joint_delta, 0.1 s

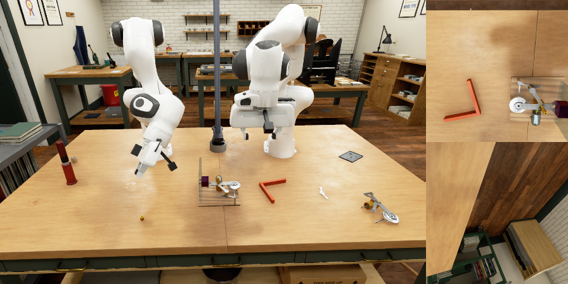R joints -2 4 14 135 -74 35 -32, 610 -288 236, 52 -45 -73, 85 36 39, 48. L joints 21 3 4 113 0 64 26, 572 116 344, 0 0 -100, 0 -100 0, 80. Camera 1300 -54 674, -90 2 -43, 2 100 -1

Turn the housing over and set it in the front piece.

R458497461506512436494500 L500500500500500501500500
